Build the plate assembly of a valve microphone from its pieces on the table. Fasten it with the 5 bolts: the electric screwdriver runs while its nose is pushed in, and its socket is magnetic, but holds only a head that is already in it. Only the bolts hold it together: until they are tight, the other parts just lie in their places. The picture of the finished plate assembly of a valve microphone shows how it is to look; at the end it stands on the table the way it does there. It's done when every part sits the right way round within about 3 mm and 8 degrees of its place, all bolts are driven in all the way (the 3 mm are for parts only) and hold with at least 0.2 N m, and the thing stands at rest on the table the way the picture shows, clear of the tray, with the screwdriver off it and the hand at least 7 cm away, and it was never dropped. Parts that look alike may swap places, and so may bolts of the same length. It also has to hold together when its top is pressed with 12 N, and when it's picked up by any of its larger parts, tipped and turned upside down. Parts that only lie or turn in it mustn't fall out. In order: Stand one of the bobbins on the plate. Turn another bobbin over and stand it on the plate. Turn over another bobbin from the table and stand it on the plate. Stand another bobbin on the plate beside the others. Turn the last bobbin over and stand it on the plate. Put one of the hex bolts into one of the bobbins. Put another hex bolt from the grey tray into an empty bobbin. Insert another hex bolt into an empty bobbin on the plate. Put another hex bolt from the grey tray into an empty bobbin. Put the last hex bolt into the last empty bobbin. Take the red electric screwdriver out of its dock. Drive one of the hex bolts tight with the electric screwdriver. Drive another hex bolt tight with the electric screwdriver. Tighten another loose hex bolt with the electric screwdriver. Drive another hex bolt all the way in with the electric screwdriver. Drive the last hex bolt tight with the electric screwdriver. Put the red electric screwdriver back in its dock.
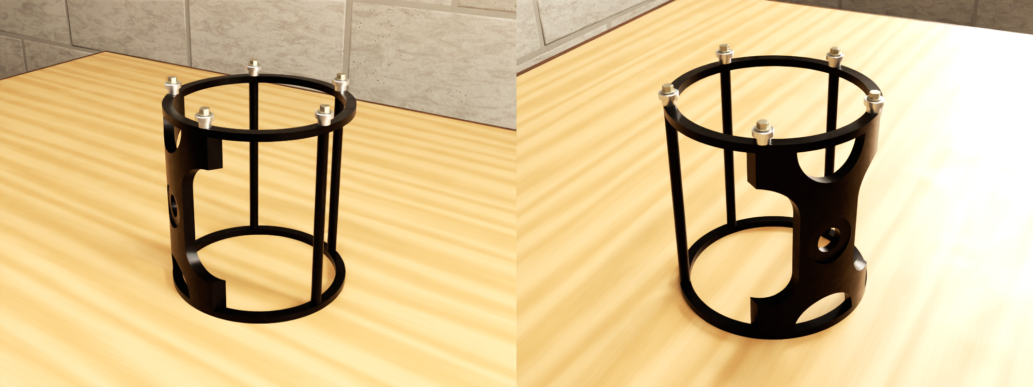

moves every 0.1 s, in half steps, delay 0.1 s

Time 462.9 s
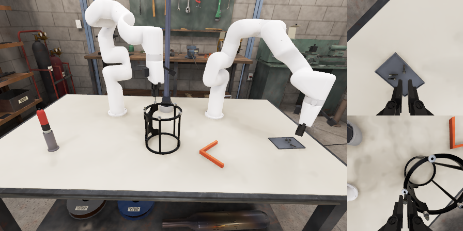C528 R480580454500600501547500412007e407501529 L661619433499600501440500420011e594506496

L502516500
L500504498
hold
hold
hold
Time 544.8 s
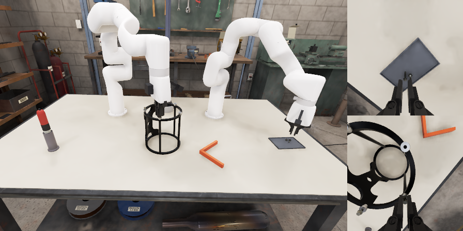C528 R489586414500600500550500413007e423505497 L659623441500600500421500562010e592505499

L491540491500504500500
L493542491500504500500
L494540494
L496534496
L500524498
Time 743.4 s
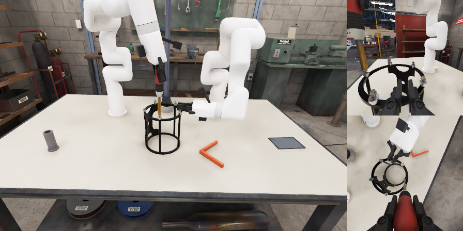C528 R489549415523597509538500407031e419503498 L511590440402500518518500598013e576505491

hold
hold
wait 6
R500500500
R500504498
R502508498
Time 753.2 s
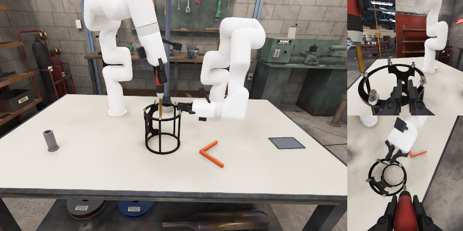C528 R490550415524597506538496407030e418503500 L511590440402500518518500598013e576505491

hold
hold
hold
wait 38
R496508506
R498494504
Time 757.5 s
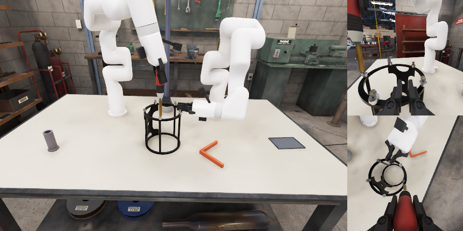C528 R490550415524597506538496407030e418503500 L511590440402500518518500598013e576505491

R498484502
R500480502
R502478500
hold
R500500500
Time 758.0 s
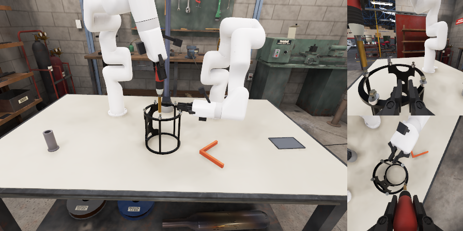C528 R490546416523597509538500407030e419504498 L511590440402500518518500598013e576505491

hold
hold
hold
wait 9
R500494498
R500484494
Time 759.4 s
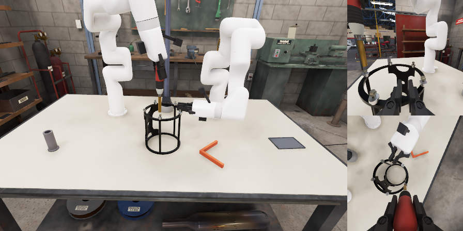C528 R490546416523597509538500407030e419504498 L511590440402500518518500598013e576505491

R500482494
R500490498
hold
hold
hold
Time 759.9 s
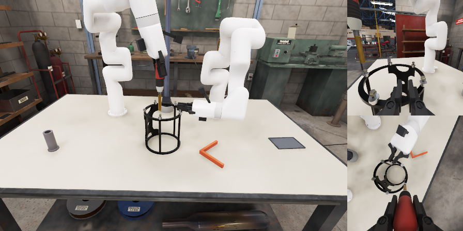C528 R490543415523597509538500407030e419504496 L511590440402500518518500598013e576505491

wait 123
R500500500
R500504500
R500508502
R502508502
R502508502
R502508502
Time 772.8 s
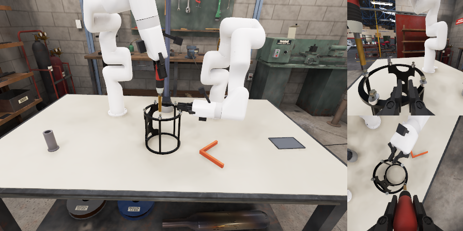C528 R490545415523597509538500407030e419504497 L511590440402500518518500598013e576505491

R502506502
R502504502
R500504500
R498504500
R498506500
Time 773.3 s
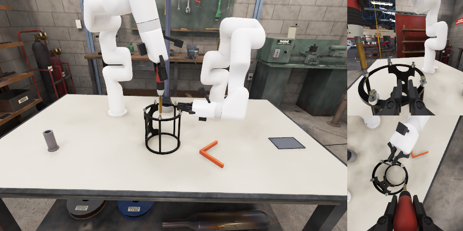C528 R491547415523597509538500407030e419504498 L511590440402500518518500598013e576505491

R498504500
R500504500
R500504500
R500506500
R500506500
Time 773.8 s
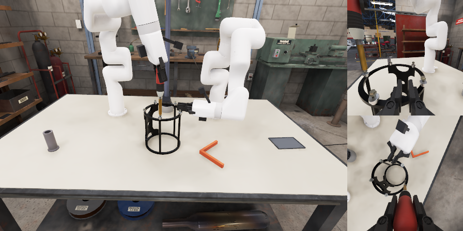C528 R490549415523597509538500407030e419504498 L511590440402500518518500598013e576505491

R500506500
R500498500
hold
R500498500
hold
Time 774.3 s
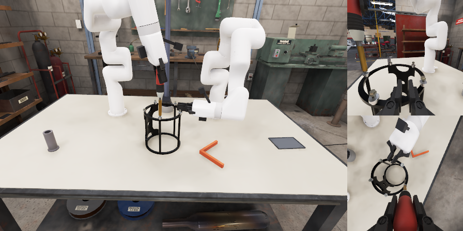C528 R490549415522597509538500407030e419504498 L511590440402500518518500598013e576505491

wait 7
R500500500
R500504500
R498508500
R498512500
R498514500502500498500
R498512500
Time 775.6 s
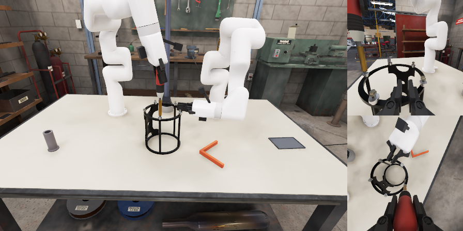C528 R490550415523597509538499407030e419503499 L511590440402500518518500598013e576505491

R498512500
hold
hold
R500512502
hold
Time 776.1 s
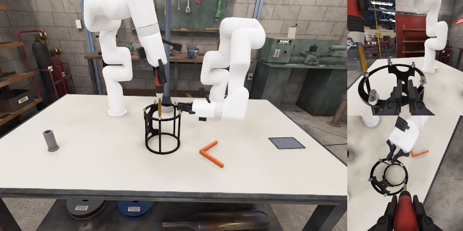C528 R490550415523597509538499407030e419503499 L511590440402500518518500598013e576505491

hold
hold
R500512502
hold
R502512502
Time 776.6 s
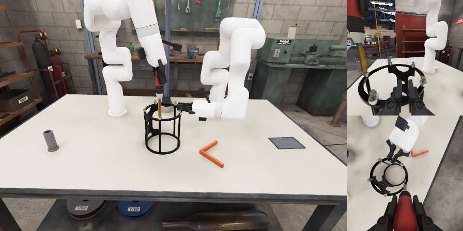C528 R490551415523597508538499407030e418503499 L511590440402500518518500598013e576505491

hold
hold
hold
hold
hold
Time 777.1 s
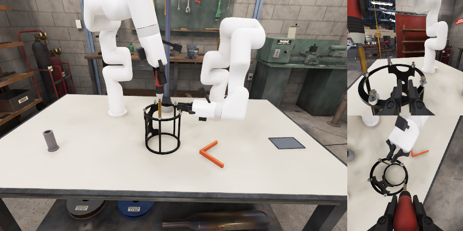C528 R490551415523597508538499407030e418503499 L511590440402500518518500598013e576505491

hold
R500510502
hold
hold
hold
